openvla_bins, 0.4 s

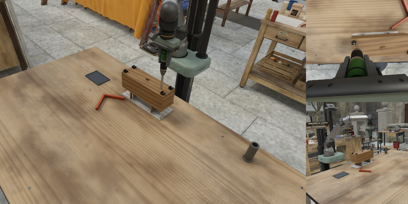R 51 -185 1023, -6 76 65, -75 -46 47, 33. Base. Camera 1620, 6 -76 -65

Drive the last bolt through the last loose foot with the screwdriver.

72 109 143 128 128 128 53 128 128 128
